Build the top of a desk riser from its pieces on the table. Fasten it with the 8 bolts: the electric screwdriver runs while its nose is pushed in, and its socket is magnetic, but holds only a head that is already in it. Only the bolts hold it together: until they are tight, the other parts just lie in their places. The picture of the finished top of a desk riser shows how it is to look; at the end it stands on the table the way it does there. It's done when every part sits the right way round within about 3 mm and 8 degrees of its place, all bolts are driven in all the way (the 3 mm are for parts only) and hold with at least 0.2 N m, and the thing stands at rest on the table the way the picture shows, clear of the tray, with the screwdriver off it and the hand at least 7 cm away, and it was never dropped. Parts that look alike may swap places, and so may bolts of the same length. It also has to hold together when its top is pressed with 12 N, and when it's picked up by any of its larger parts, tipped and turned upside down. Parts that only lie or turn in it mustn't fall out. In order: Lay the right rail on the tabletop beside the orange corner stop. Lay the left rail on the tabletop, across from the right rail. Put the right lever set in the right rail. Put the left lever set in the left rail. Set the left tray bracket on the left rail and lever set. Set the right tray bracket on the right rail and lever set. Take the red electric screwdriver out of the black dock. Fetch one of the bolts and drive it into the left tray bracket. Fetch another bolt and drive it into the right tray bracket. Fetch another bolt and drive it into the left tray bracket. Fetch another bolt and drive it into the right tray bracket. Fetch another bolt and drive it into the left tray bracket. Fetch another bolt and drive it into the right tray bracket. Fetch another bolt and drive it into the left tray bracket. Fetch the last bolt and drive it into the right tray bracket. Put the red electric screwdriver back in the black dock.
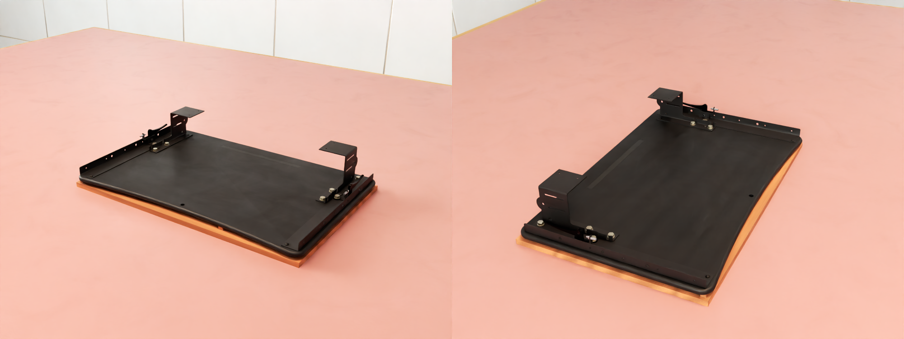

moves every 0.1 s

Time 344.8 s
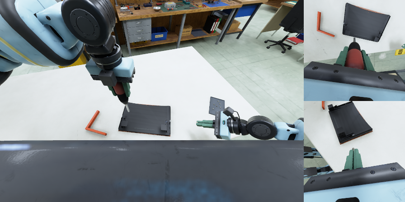C556 R556620297428561533536492593002e646548235 L475570306500600499599500489036e400533298 E500556

R468493482504506515500
R483496490502503508500
R490497495501501504500
R491498496501500504500
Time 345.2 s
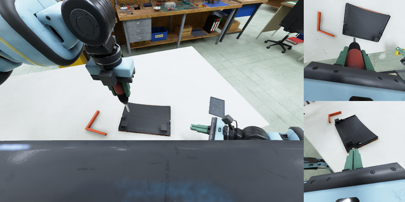C556 R549619293423552538541494591002e646551235 L475570306500600499599500489036e400533298 E500556

R492498496501501503500e499507499
R493499496501501503500e500509495
R493499496501501503500e499510494 Le499497500
R493498497501501503500
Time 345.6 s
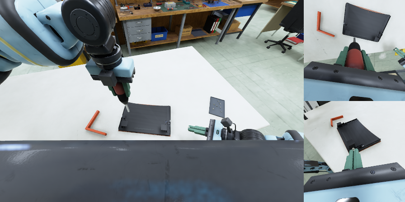C556 R545618291421546540542495591002e646554234 L475570306500600499599500489036e400533298 E500556

R493497497501502503500e499511492
R493499496501502503500
R493498495501502504500
R493497496501501504500
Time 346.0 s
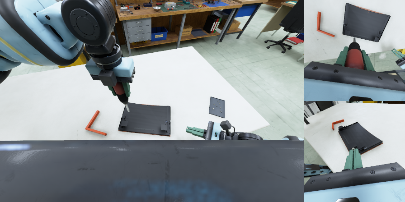C556 R542617289419542542544496590002e645559230 L475570306500600499599500489036e400533298 E500556

R491498496501501504500
R482497495501503506500
R473496493502504508500
R468496495503504508500e475556469
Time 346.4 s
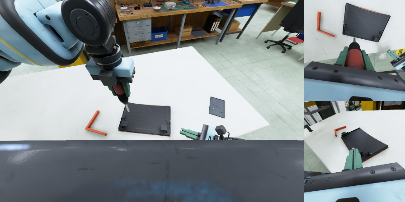C556 R532615287417532546548498588002e641572222 L475570306500600499599500489036e400533298 E500556

R461497500502502506500e463564474
R455498505501501504500 L500499500
R452500510e441565487 L500502500
R451501513e430561489 L500505500
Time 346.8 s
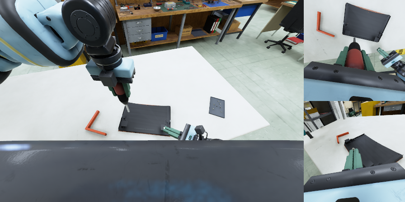C556 R515615289417527548550499587002e620601213 L475571306500600499599500489036e400533298 E500556

R451499514e422552491 L500508500
R452498514e421541495 L500510500
R453500515 L500511500
R453501515 L500511500
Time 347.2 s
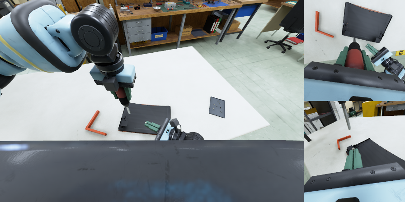C556 R491615297417527548550499587002e588619212 L475576306500600499599500489036e400535298 E500556

R458500514 L501507500
R464501511e455507507 L500504500
R473502510e461504502
R481502509
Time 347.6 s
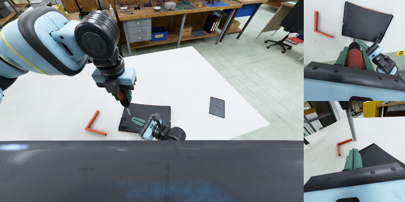C556 R477616302417527548550499587002e568623216 L475578306500600499599500489036e400537298 E500556

R489502506
R494501504
hold
hold
hold
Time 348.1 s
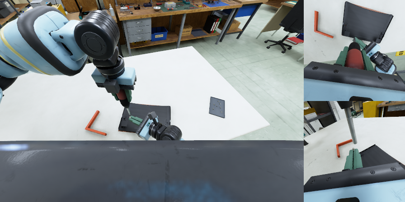C556 R474616303417527548550499587002e564623218 L475578306500600499599500489036e399537298 E500556

hold
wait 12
L500499500500498500500
L500500498500493500500
L500502497500488500500
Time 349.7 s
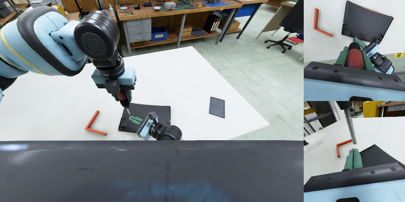C556 R474616303417527548550499587002e564623218 L475578305500600499600500496036e399537298 E500556

L499503495500481500500
L499503494500476500500
L500503496500475500500e498497499
R500499500 L500503498500476500500
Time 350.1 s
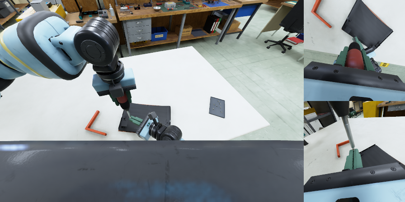C556 R474616303417528548550499587002e564623217 L475580304500600499595500531036e399537297 E500556

L500502499500481500500
L500501499500490500500
L500501500500503500500
L500500500500515500500
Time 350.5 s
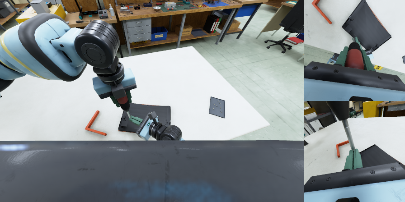C556 R474616303417528548550499587002e564623218 L474581303501600499593500537036e398537297 E500556

L499500500500522500500
L499500500500526500500
L499499499500527500500
L500499499500527500500
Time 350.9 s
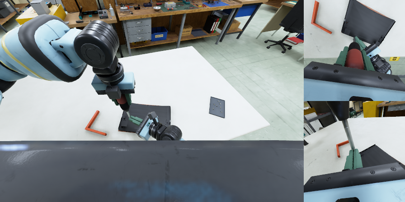C556 R474616303417528548550499587002e564623217 L474581303501600499600499499036e398538297 E500556

L501500498500527501500e502499501
L502500499500527501500
L502500500499527500500
L502500501499527500500
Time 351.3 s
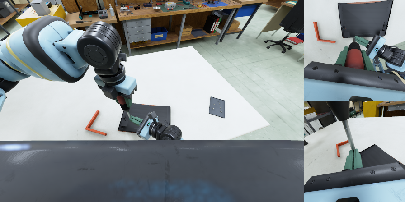C556 R474616303417528548550499587002e564623218 L475581303499600499591500459036e399539298 E500556

L501499501499527499500
L500499501499520499500
L499500500500500499500
L498500500501481499500
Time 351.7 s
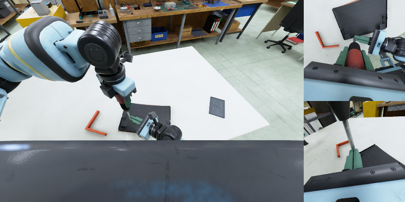C556 R474616303417528548550499587002e564623218 L474581304500600499584500446036e399540298 E500556

L499500499500473500500e497496498
L500500499500472500500
L501500499500473500500
L501500499500473500500
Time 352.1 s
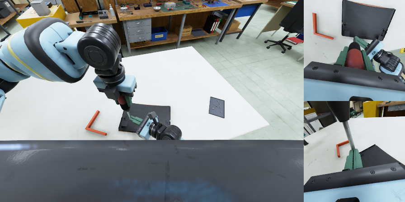C556 R474616304417528548550499587001e564623218 L474582304500600499598500481036e399539297 E500556

L501499499500473500500
L501499500500473500500
L500499501499473500500
L500499501499473499500
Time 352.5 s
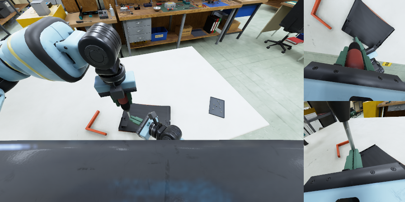C556 R474616304417527548550499587002e564623218 L475582304500600499596500527036e399539298 E500556

L500500500500473499500e497496499
L500500499500476500500
L500499500500487500500
hold
